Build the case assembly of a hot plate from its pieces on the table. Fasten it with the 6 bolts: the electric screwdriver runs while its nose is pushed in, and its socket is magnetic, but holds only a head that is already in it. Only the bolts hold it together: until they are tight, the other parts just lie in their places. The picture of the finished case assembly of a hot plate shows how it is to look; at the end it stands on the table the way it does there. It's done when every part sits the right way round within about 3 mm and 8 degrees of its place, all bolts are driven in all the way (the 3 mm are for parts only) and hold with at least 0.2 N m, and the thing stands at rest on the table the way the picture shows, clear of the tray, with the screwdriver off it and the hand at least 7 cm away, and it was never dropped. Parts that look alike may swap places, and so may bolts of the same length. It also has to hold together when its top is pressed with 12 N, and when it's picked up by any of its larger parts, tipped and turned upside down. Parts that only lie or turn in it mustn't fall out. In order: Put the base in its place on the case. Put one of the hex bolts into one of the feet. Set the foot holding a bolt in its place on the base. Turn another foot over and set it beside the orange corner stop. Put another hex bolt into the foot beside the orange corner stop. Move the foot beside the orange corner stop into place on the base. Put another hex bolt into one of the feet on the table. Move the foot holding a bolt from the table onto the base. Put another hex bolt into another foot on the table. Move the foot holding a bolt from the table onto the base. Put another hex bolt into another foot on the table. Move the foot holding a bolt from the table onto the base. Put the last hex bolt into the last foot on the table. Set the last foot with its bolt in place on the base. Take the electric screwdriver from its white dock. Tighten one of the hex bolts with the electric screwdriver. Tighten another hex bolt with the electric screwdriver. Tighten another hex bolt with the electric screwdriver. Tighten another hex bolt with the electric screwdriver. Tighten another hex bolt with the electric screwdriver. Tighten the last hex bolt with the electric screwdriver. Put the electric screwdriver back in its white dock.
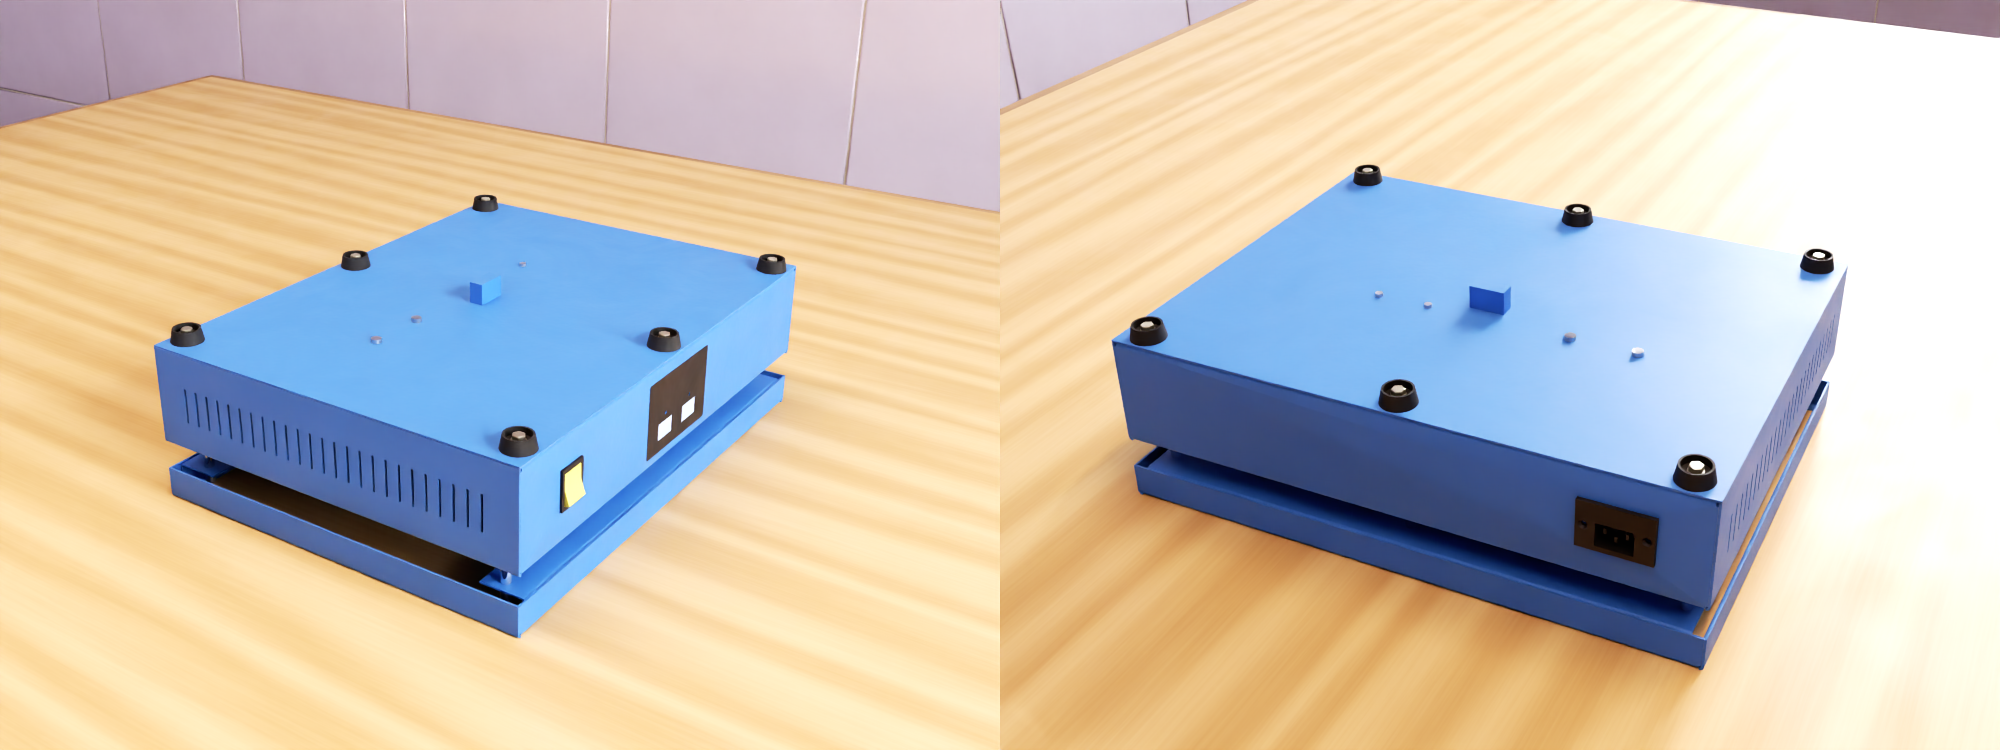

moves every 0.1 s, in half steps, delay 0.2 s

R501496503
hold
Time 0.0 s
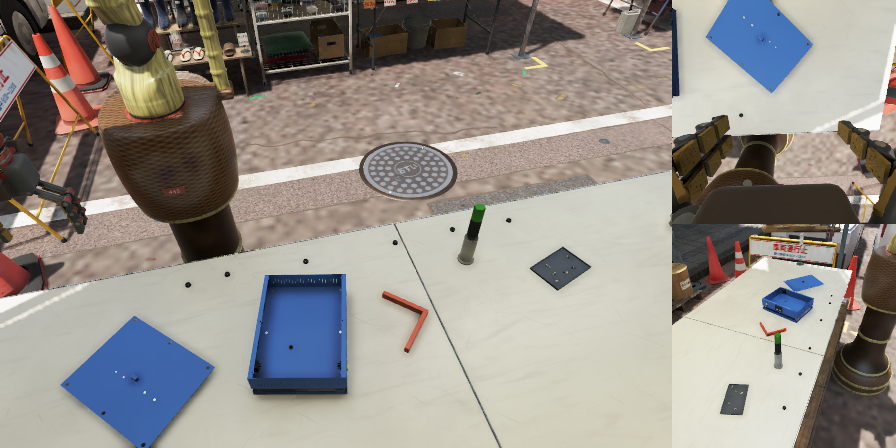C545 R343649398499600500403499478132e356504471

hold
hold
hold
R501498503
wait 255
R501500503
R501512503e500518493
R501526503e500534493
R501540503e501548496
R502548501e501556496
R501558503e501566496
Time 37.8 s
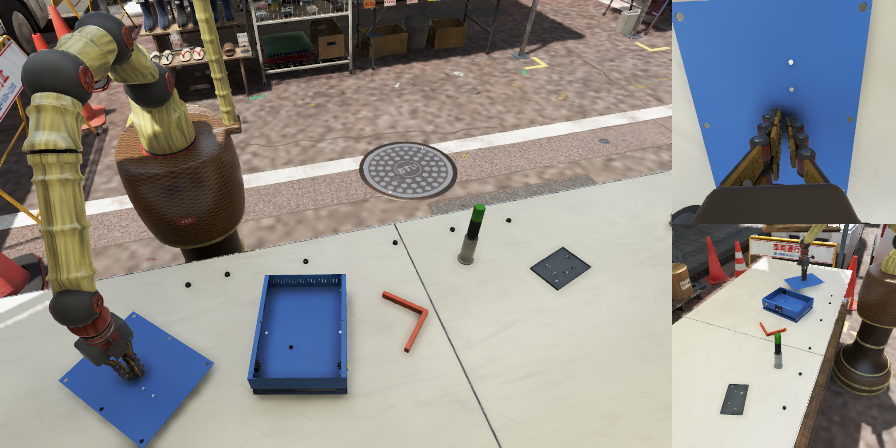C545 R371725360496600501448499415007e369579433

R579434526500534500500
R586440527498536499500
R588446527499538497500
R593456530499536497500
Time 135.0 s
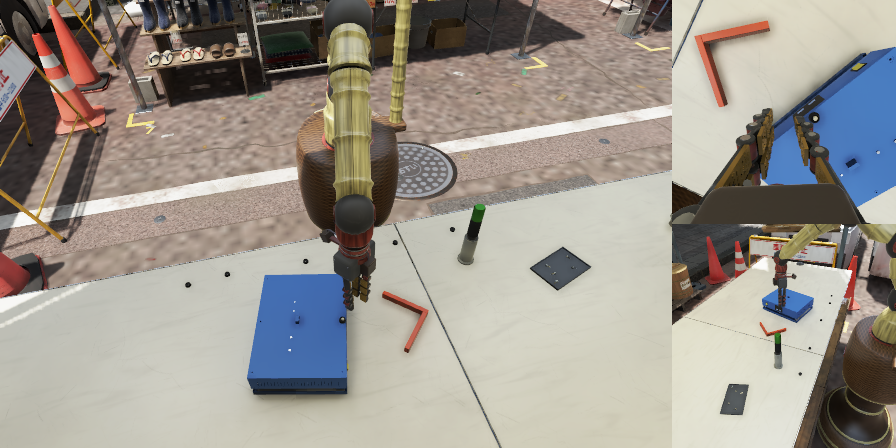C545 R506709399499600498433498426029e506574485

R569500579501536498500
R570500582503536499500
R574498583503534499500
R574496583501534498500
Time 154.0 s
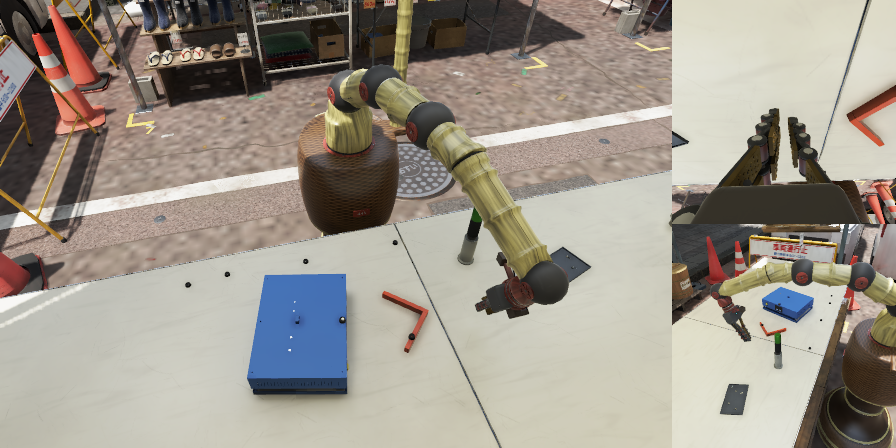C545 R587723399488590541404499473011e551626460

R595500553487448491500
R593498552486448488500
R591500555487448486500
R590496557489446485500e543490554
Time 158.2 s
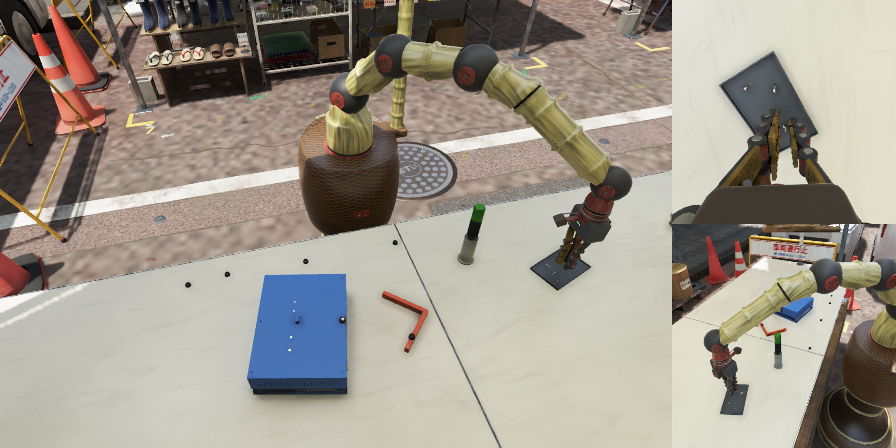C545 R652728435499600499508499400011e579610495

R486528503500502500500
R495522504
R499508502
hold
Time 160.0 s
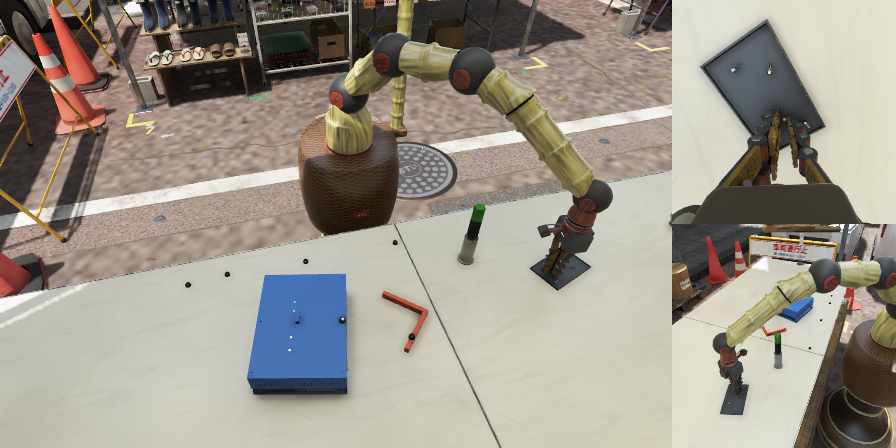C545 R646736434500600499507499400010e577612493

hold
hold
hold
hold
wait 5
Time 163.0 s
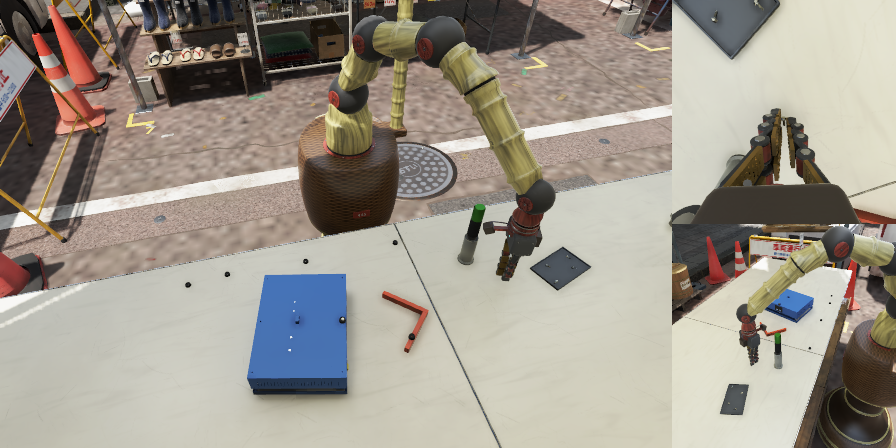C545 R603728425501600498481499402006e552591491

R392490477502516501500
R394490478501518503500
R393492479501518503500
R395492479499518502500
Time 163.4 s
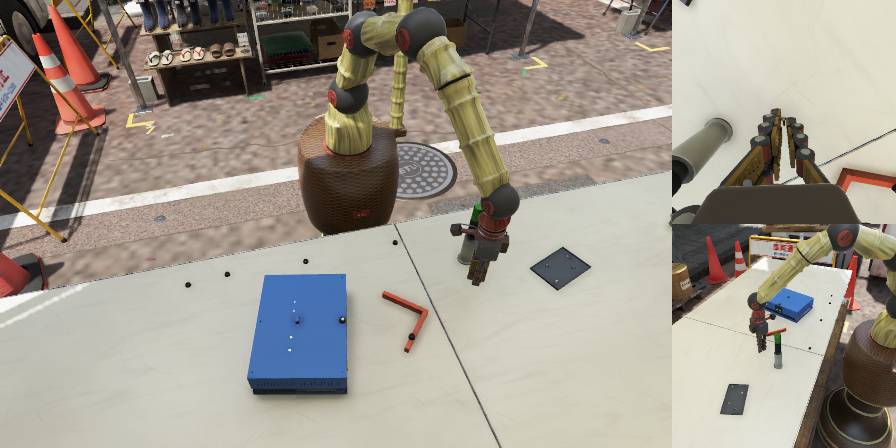C545 R584727421501600499471500404006e544588490

R395492476499518502500
R397492477499518502500
R397490477499516502500
R398490478500516500500
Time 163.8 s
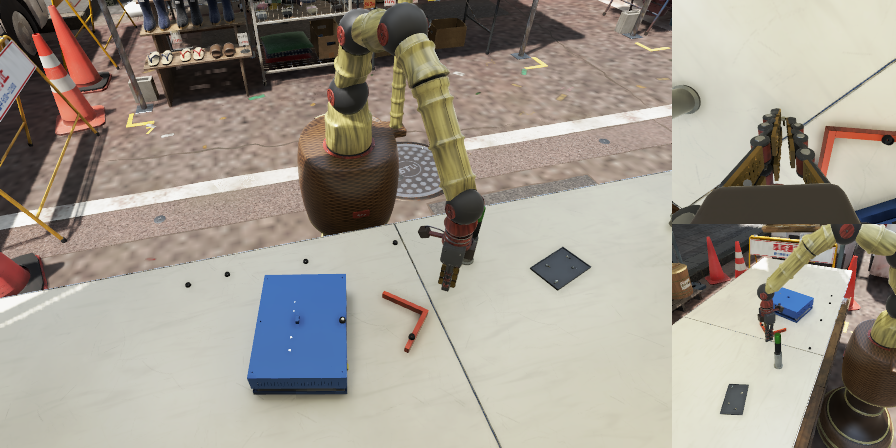C545 R560726416500600499458499409006e531584488

R409494481500514500500
R423500485501512503500
R449506494501508503500
R472510498499506502500
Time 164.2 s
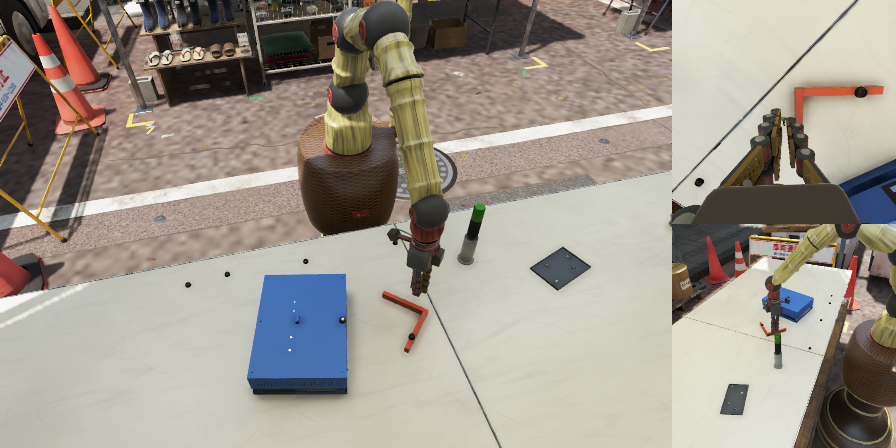C545 R543725413501600499450500414006e523583487

R490508500
hold
hold
hold
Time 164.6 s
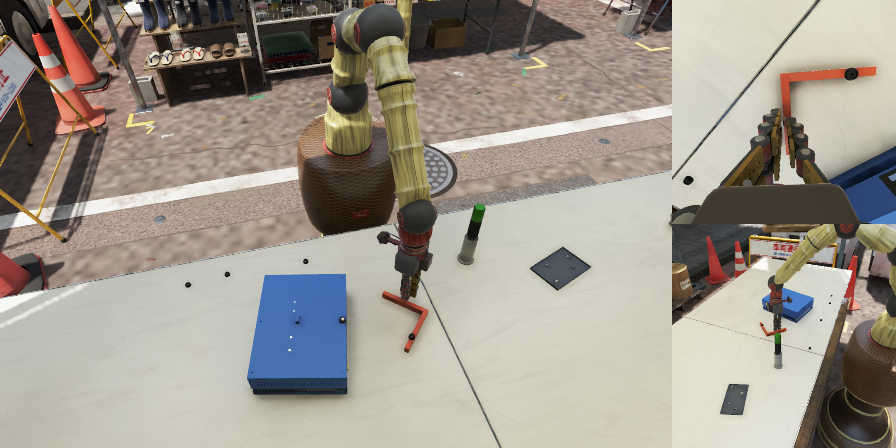C545 R538727412500600499447499415006e520583486

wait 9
R497498501
R496504499
R496512499
R496520499
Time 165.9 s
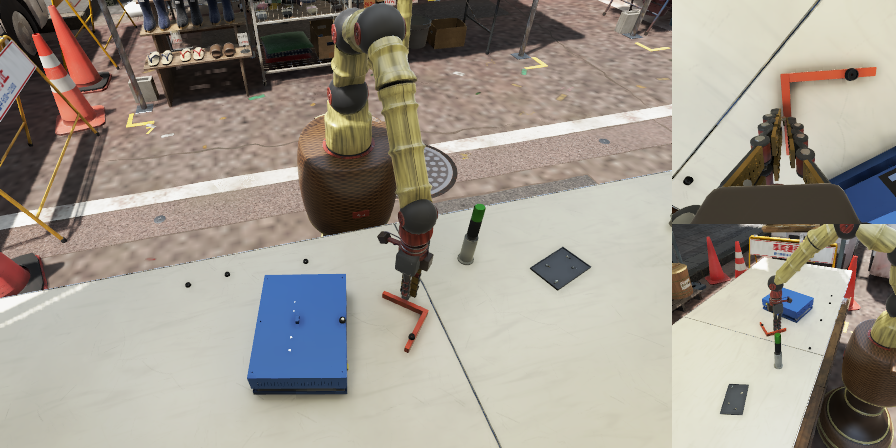C545 R538727412499600499447499415006e520584485

R496520499
R496514502
R497506501
hold
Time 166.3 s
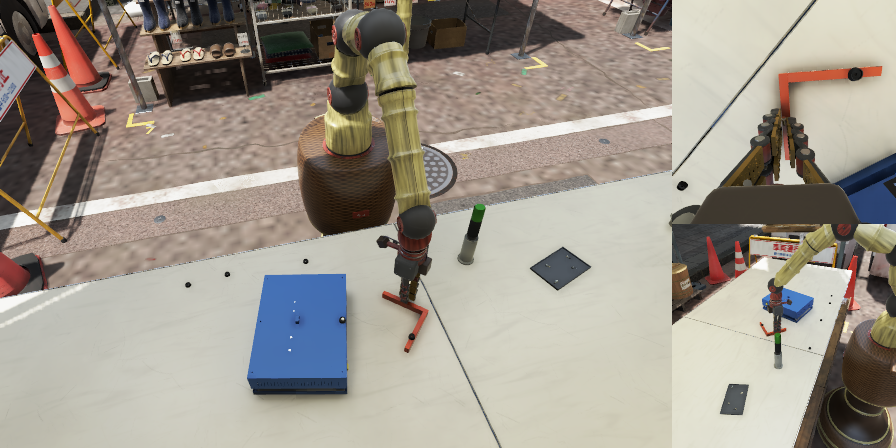C545 R538731412499600499447499415006e521586484

hold
hold
hold
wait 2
R499498502500500500505
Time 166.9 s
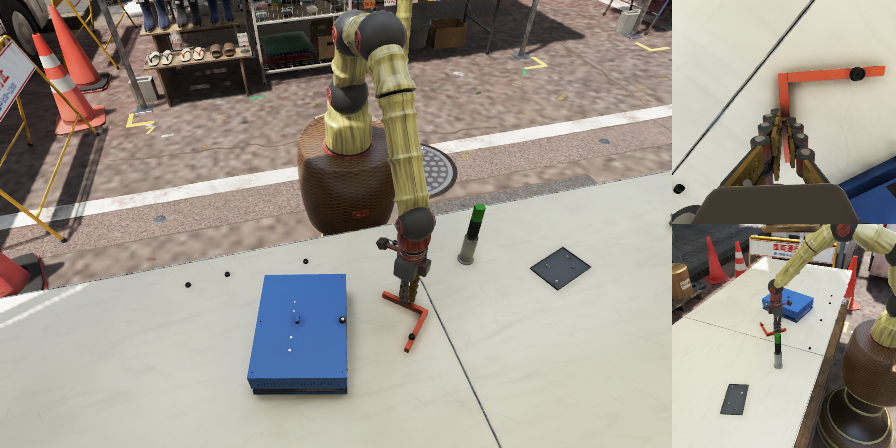C545 R538732412499600499447499415006e521586483

hold
hold
R498498503
hold
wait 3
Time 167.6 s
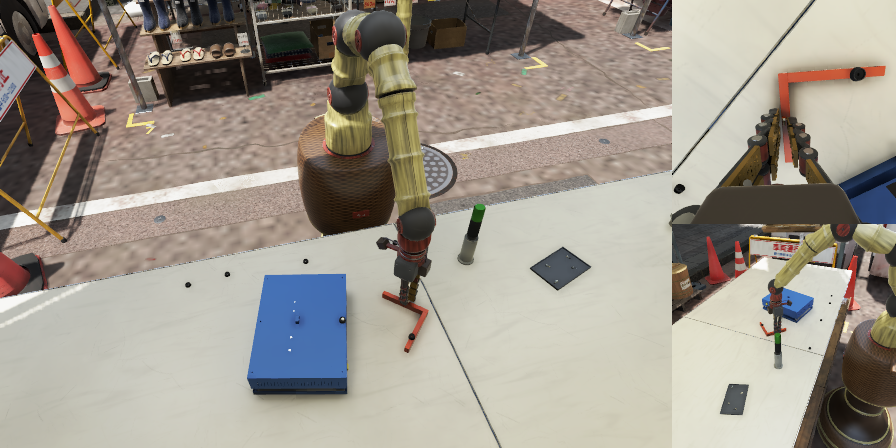C545 R538732412499600499447499415011e521586483

hold
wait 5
R497494501
R499484502
R500480500504500505500
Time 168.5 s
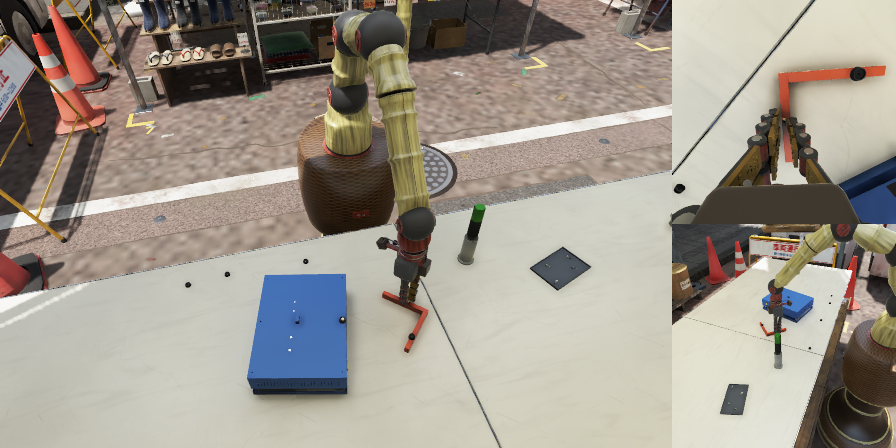C545 R538732412499600499447499415011e521586483

R504484498510500514500
R505494496516500526500
R505498496522500535500
R505496496525498541500
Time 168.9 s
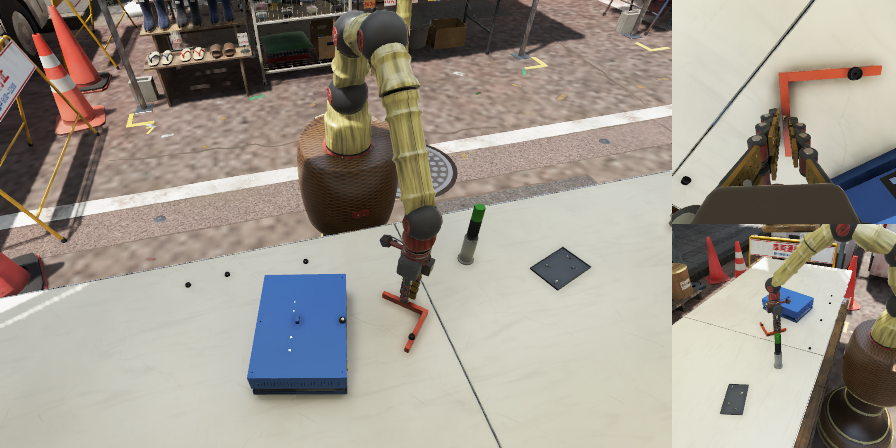C545 R538730412493600503447499415011e522586483

R504496498525498544500
R503496499525498544500
R504498498525500544500
R504498498525500544500
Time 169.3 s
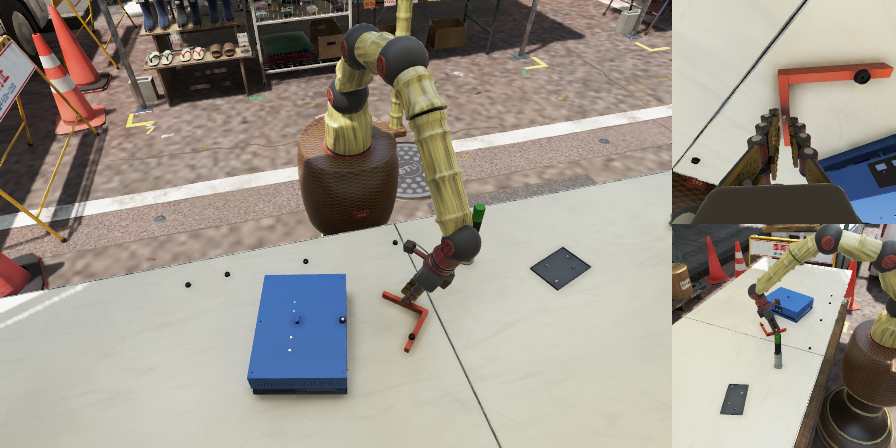C545 R539729411463590522448499415011e535600472

R504502498527498545500
R503502499527498545500
R503502499525498544500
R503502499525498541500
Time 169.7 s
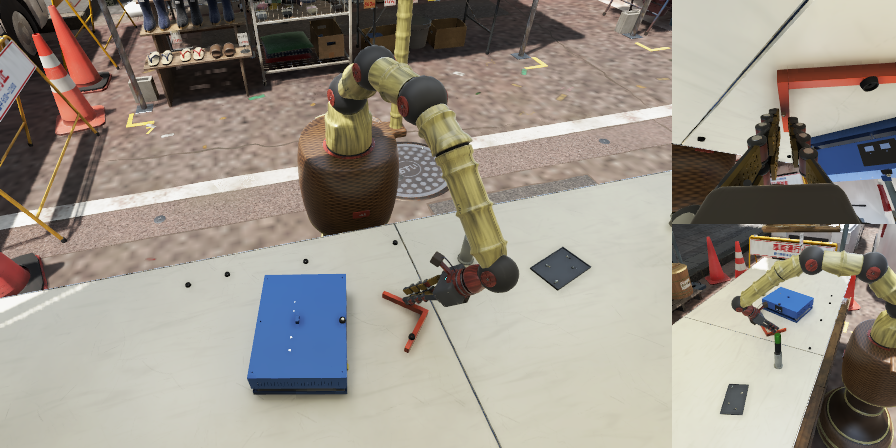C545 R540729410441573535448499415011e544615465

R500502500523498538500
R499504502518498530500
R498502503510500521500
R497504505506500512500
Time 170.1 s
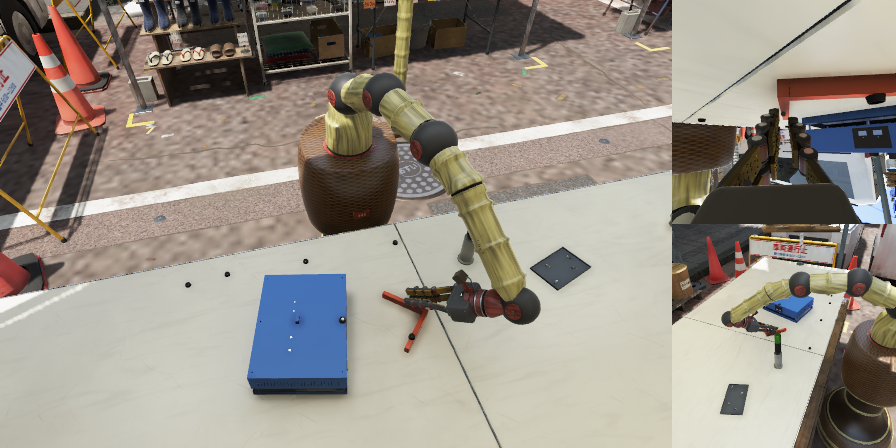C545 R541730409424546545449500414011e553644458

R494508505
R495510504
hold
hold
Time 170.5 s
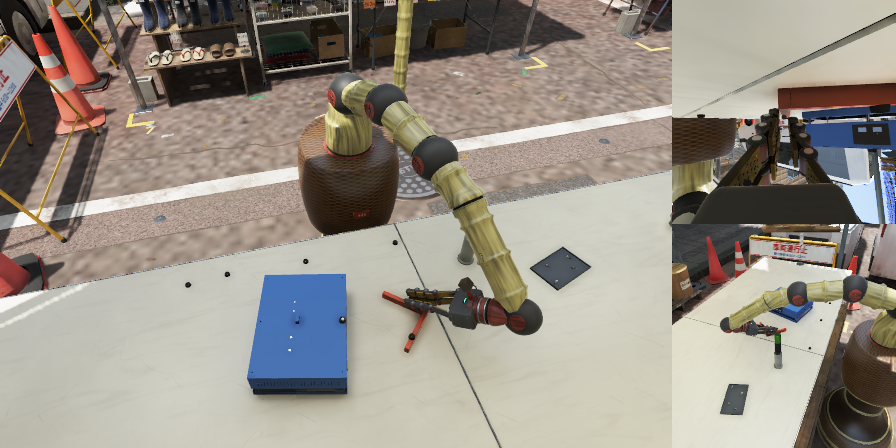C545 R541732409421541547449500414011e554650458

hold
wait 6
R496498502500500500495
hold
hold
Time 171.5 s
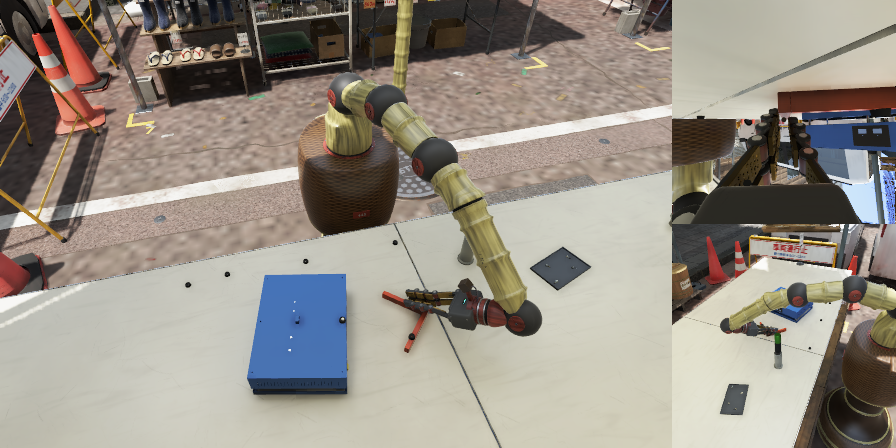C545 R541732409421540547449499414011e554651458

hold
hold
hold
hold
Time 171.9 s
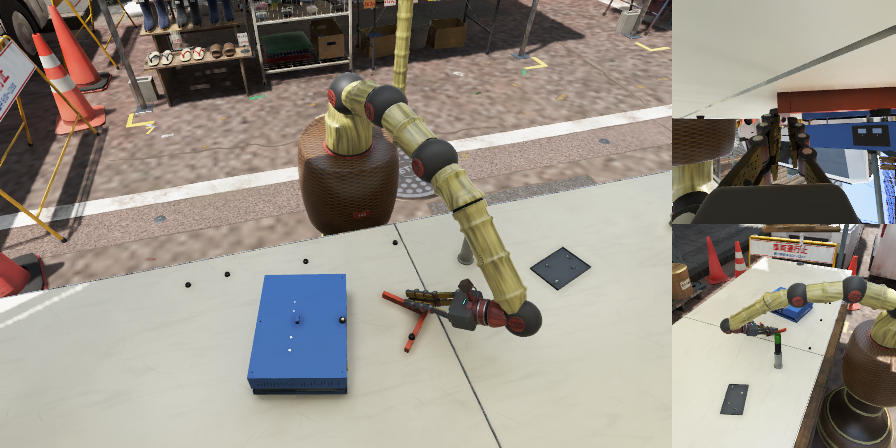C545 R541732409421540547449499414007e554651458

hold
R496496502498500499497
hold
hold
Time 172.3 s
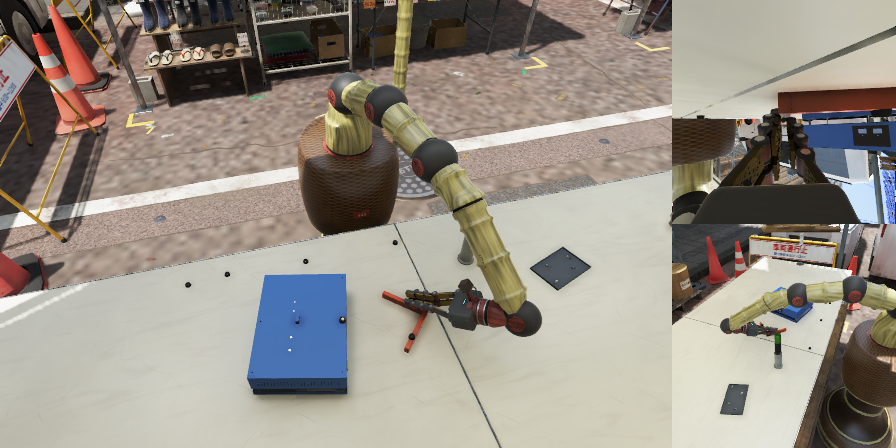C545 R541732409421540547449500414006e554651458

hold
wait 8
R497492501
R497486501
R499472497498500499500
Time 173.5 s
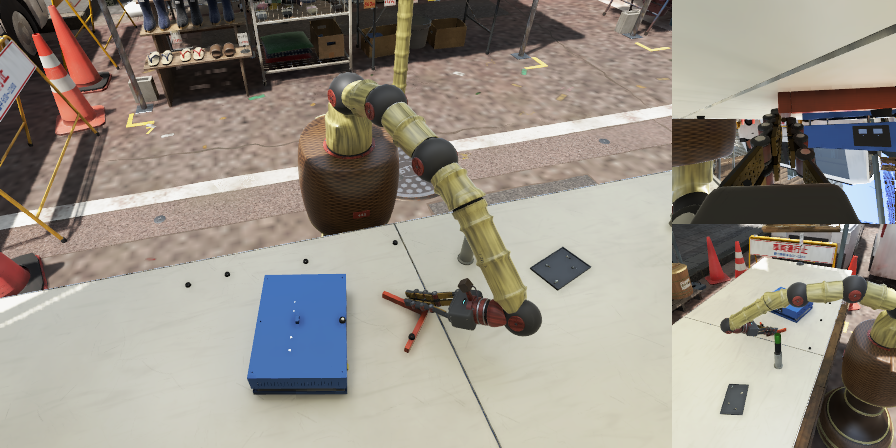C545 R541732409421540547449499414006e554651458

R500458490496500495500
R500456476490500483500
R503468456479500466500
R506482441471500453500
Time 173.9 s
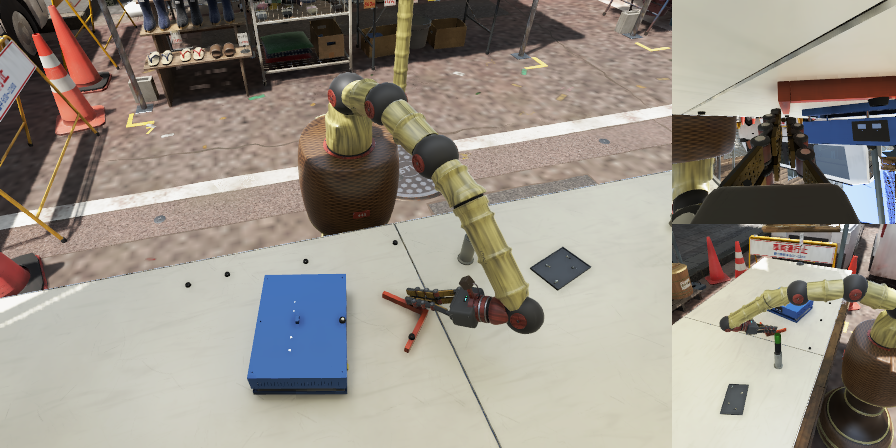C545 R542728409422542546449499414006e554647458

R508490432469500447500
R505496426468500444500
R505500423469500447500
R503500429471500451500
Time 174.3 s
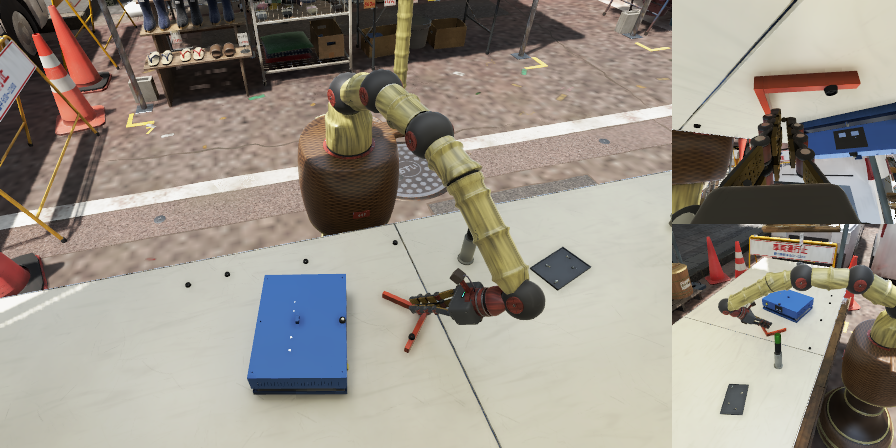C545 R543725396440572535449499414006e545627458

R500502447475500459500
R498502467479500466500
R497504486486500478500
R498502496
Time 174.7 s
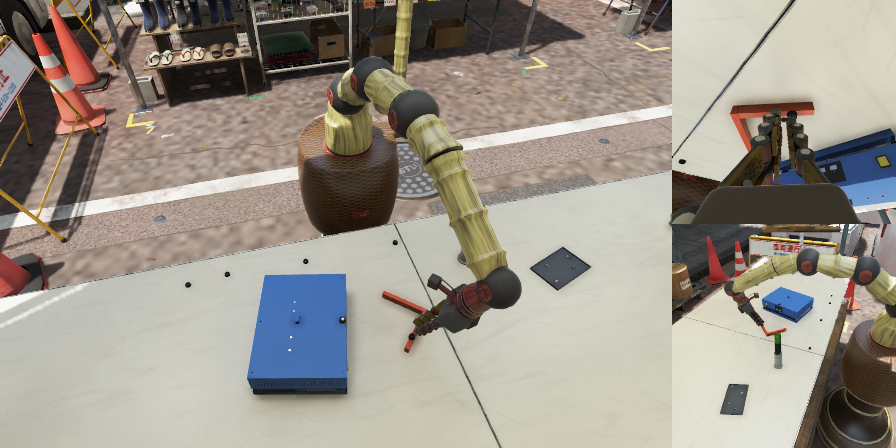C545 R544726383463590521448499414006e537618459

R497502501498498496500
R499498502
R498496503498500499500
hold
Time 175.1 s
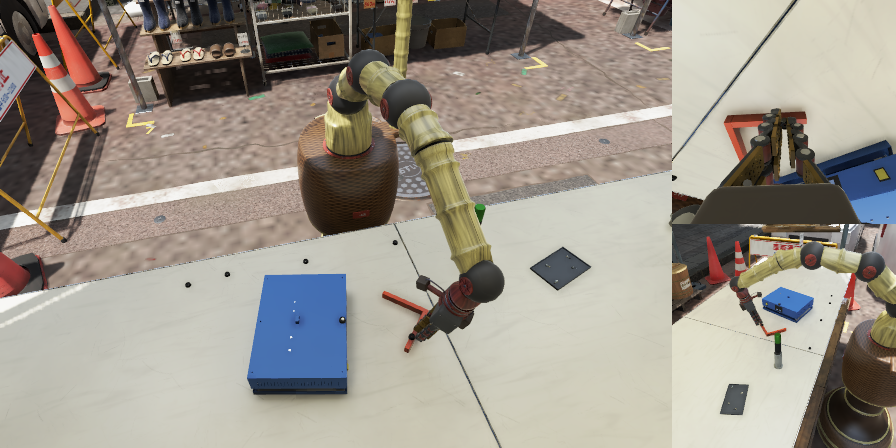C545 R544727381472595516449499414006e534614460

hold
hold
hold
hold
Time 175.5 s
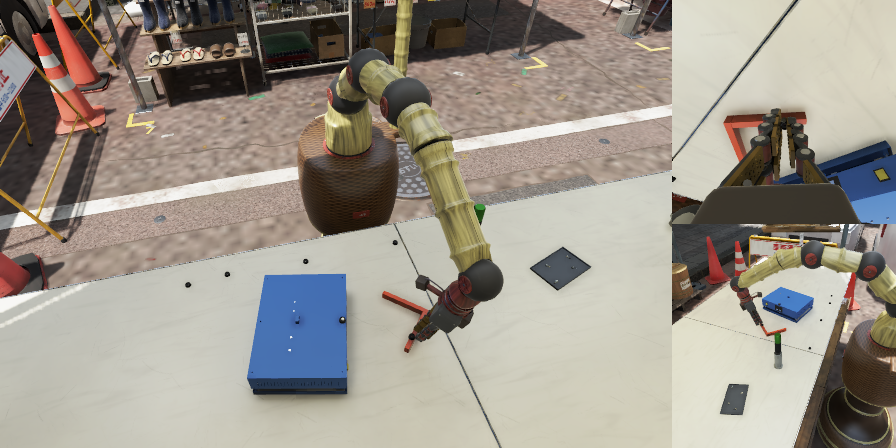C545 R543727381472595515449499414006e534613461

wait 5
R496496502
R488496506
R480496511
R474498516
R474502516
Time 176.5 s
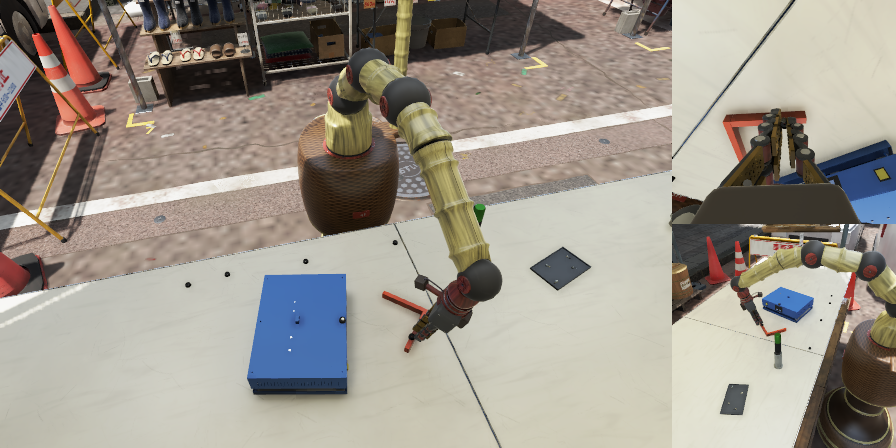C545 R542727382472595515449499414006e533612461

R483504510
R493508507
hold
R499500502
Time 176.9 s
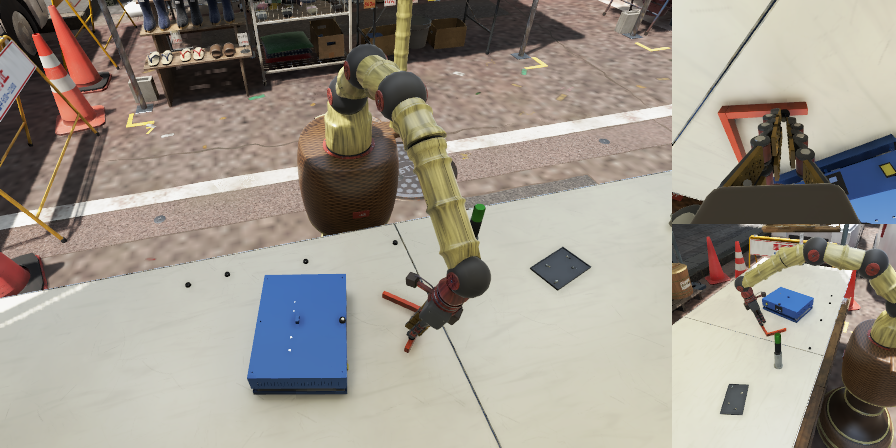C545 R539728384472595515449499414006e531611462

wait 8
R496496502
hold
R494498501
R497500501
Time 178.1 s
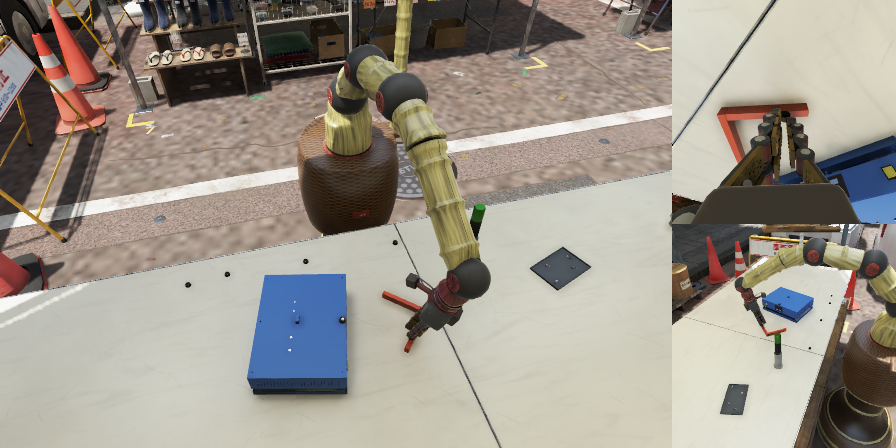C545 R539729384472595515449499414006e531611462

hold
R502498501
hold
hold
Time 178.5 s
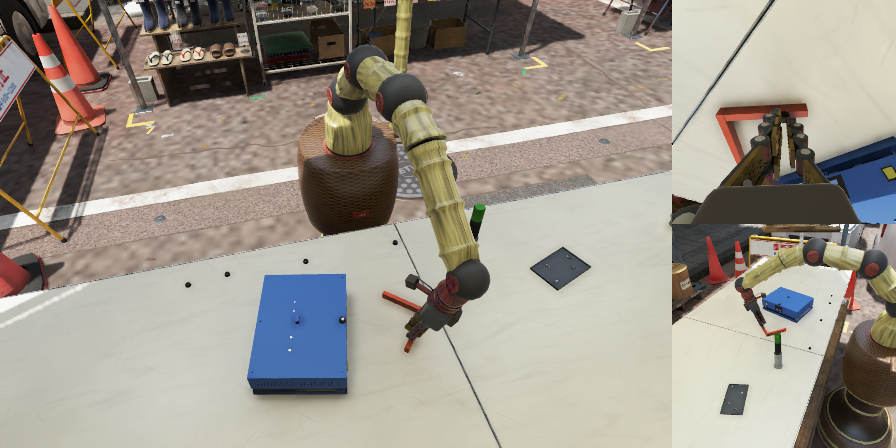C545 R539729384472595515449499414006e531611461

R499496502496500492500
R496496502490500483500
R494498505487500474500
R490498508483500469500e459468525
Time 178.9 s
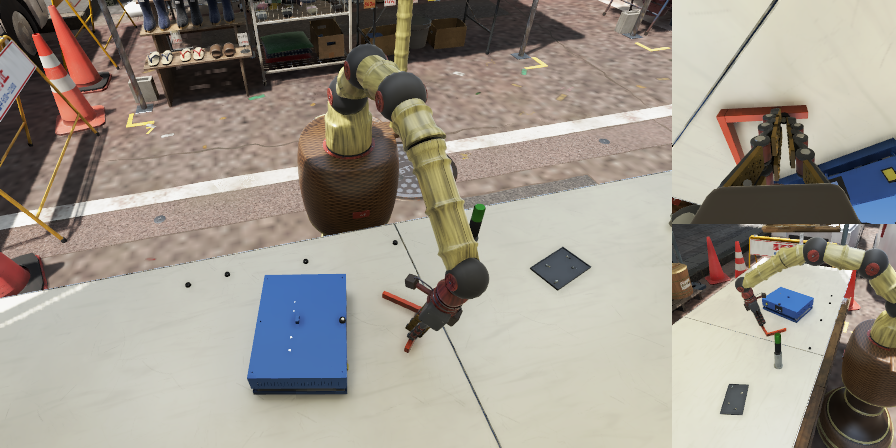C545 R539730384477597512449499414006e530608463

R490498508481500468500
R490500508483500469500
R492498504488500479500
hold
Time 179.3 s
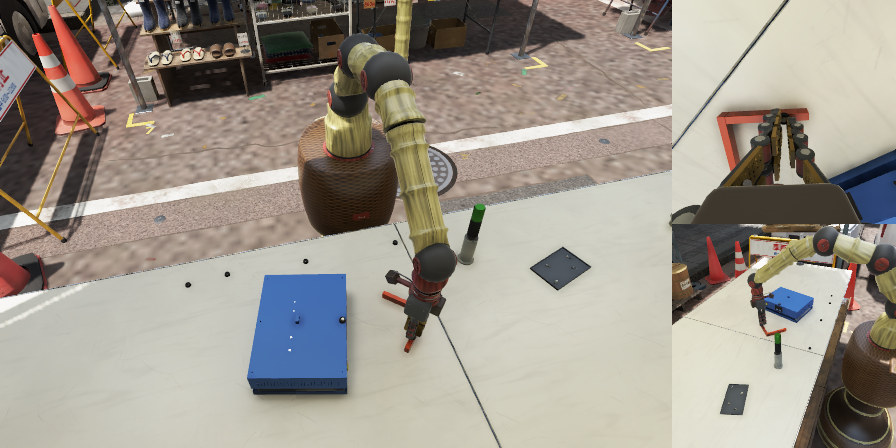C545 R538730385495600501449499414006e523602468

hold
hold
R498496503
hold
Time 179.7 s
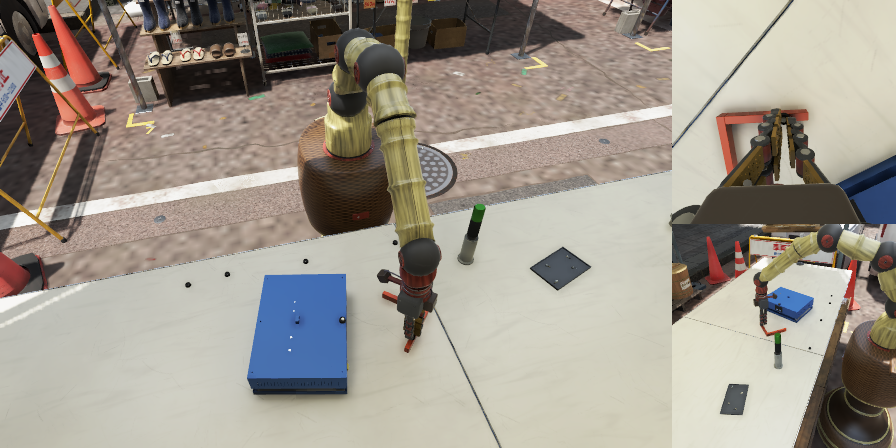C545 R537730385502600497448499414006e520599470

hold
hold
R499494502
R499494502498500499520
R499494502
